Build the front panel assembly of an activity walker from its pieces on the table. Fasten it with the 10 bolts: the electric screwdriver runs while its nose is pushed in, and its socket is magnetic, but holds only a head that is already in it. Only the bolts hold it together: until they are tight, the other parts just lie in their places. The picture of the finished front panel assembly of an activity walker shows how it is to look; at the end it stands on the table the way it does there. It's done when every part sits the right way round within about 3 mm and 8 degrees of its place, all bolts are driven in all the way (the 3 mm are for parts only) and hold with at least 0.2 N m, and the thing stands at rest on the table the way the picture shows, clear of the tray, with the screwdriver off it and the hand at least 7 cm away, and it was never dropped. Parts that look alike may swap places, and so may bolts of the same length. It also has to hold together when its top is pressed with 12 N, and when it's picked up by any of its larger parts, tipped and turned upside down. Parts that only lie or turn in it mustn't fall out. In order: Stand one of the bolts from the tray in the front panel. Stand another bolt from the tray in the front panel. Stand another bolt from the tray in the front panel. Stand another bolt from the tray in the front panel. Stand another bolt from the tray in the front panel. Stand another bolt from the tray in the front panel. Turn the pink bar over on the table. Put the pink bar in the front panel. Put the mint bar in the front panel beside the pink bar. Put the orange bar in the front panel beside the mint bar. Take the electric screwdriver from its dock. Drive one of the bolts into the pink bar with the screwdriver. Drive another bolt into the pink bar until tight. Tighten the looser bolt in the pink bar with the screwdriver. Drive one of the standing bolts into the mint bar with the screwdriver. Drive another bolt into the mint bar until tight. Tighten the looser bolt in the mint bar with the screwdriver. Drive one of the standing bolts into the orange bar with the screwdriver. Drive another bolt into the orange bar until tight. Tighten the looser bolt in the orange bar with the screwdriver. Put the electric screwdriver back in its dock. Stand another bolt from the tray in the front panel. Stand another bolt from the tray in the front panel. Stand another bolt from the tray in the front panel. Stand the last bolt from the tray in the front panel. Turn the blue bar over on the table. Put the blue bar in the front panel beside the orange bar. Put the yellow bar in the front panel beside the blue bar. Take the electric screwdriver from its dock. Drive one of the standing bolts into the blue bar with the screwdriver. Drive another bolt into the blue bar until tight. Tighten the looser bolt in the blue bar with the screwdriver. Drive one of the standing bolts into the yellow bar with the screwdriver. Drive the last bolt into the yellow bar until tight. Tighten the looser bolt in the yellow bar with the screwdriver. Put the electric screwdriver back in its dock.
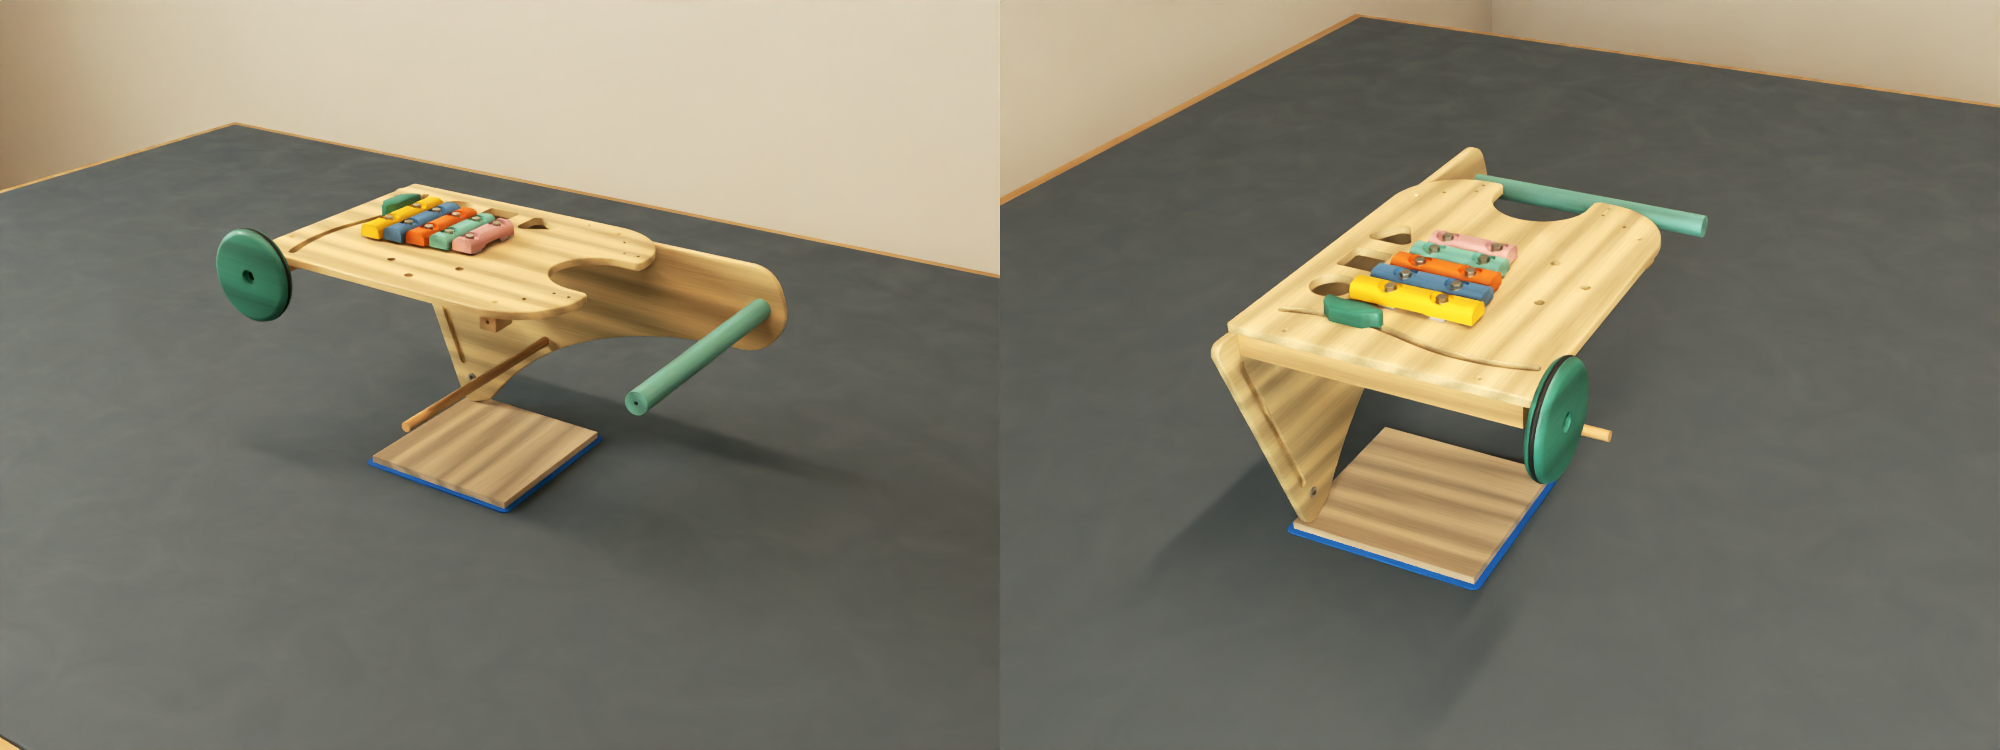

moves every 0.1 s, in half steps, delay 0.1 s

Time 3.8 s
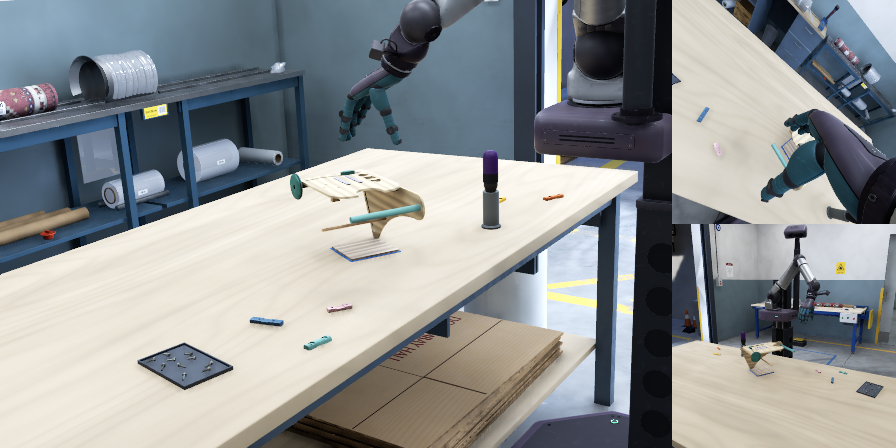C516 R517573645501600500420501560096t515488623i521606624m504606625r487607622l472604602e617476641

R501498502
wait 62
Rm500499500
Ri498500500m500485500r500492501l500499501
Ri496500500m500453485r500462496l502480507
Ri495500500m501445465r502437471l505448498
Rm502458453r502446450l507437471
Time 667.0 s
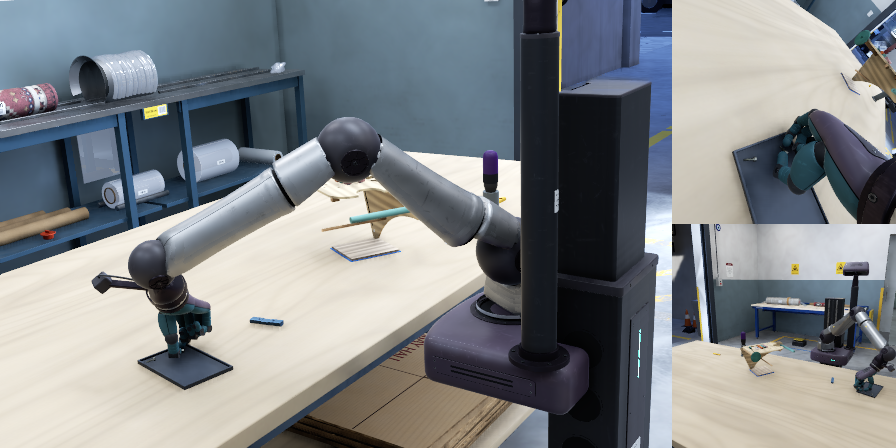C516 R429654593500600500513500599003t518534606i518559608m507544574r490540566l479539560e508563569

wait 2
Rt500505500i501496500
hold
R503500501i501495500
Ri500495500
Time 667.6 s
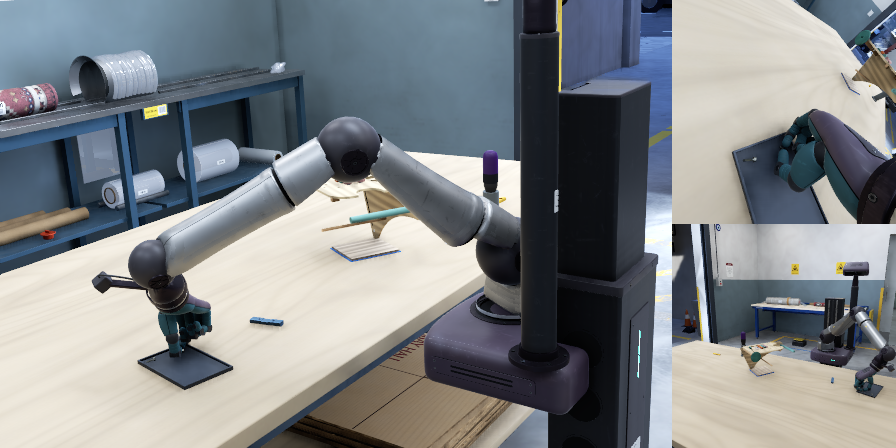C516 R429654593500600500513500599000t518538606i519556608m507544574r490540566l479539560e508563569

Rt500501500i500496500
Rt500498500i500497500
Rt500503497i501495497m500500499l500500499
Rt501511493i502489493m500500497r500500497l500500498
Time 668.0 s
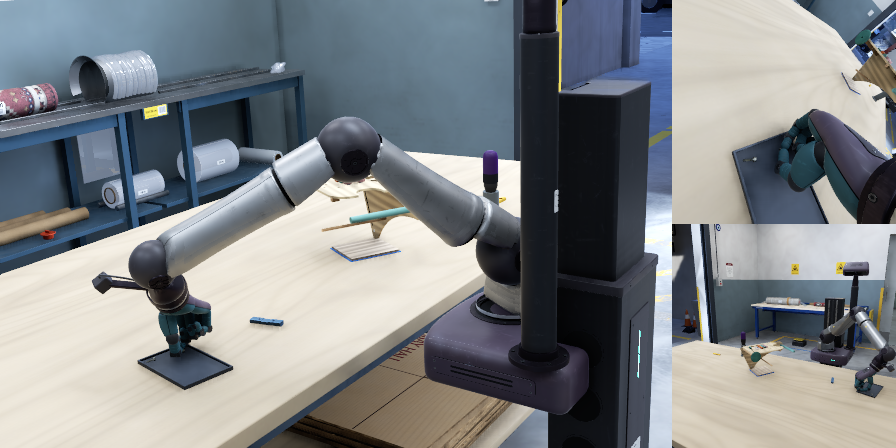C516 R429654593500600500513500599000t518538606i519552608m507544574r490540566l479539560e507563569

Rt502517490i503485489l500500497
Rm500500497r500500497l501500497
Ri503485489m500500497r500500497
Rm500500497r500500497l501501497
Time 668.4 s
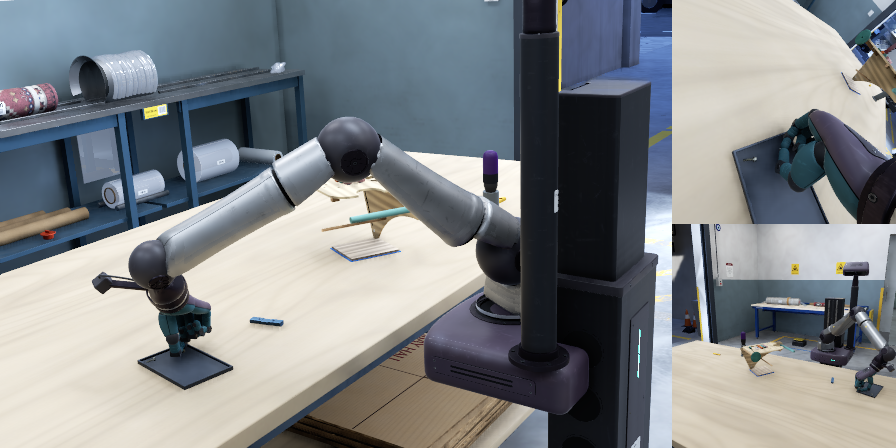C516 R429655593500600500513500599000t518539606i520552608m507544570r490540562l479539556e507563569

R503496501m500500497
R503488501m500500497r500500497l500500498
R502478499m500500497l500500498
R502464499m500500497r500501497
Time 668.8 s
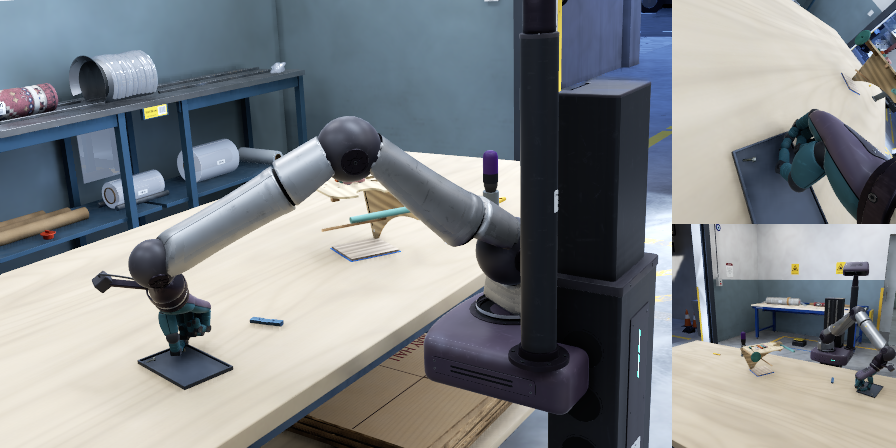C516 R429654593500600500513500599000t517539606i519552608m507544567r490540559l479539554e508563569

R502462499m500500497l500501498
R502472499m500501498
Rm500501498r499501499l500501499
hold
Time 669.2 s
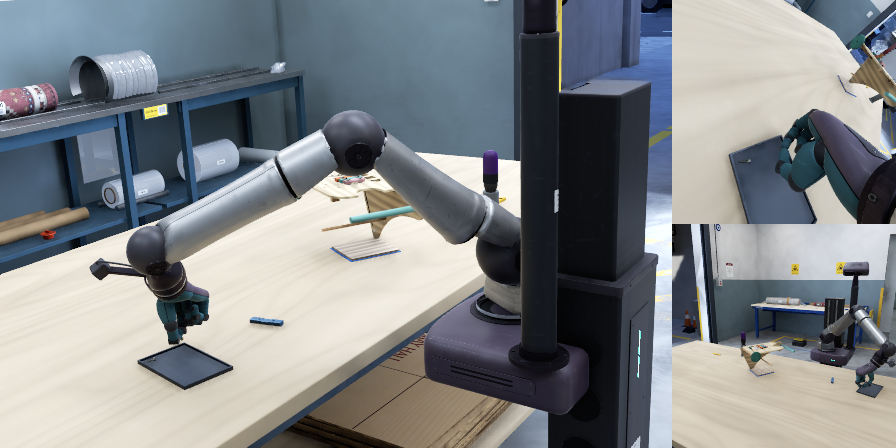C516 R429648592500600500513500599000t517539606i519552608m507545563r490541557l479540552e509561569

Rr499501499l500501499
Rr500502499
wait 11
R501496502
R507484514500498500500
R515466531499498498500
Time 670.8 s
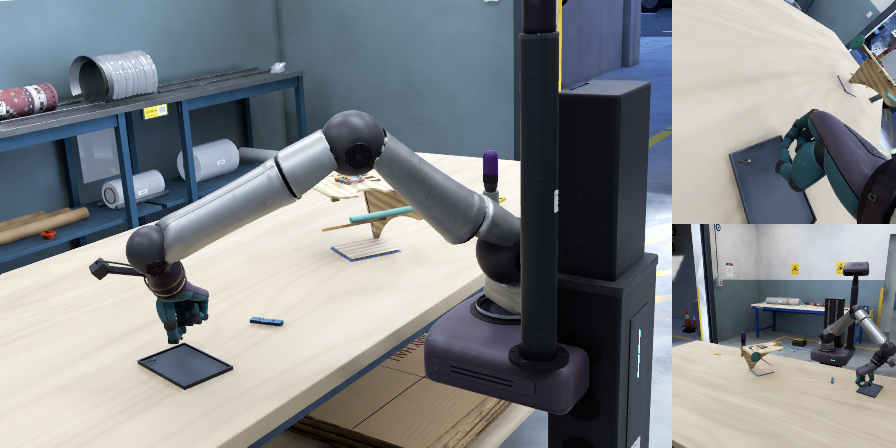C516 R429648592500600500513500599000t517539606i519552608m507545562r490543556l478541551e509561569

R527452559499494496500
R537446581499492491500
R545446597500490488500
R551444603500490488500
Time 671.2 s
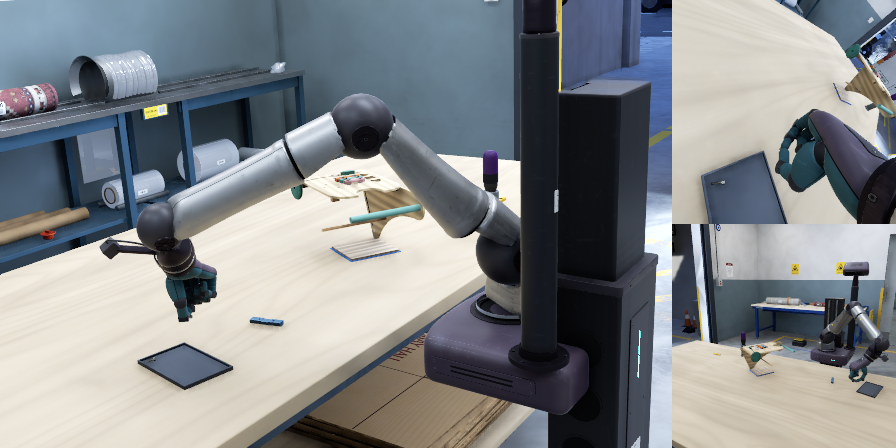C516 R433641603504600499509500600000t517539606i519552608m507545562r490543556l478541551e513556573

R552442605500490488500
R552440607500490488500
R548440610501490490500
R547440608501490490500
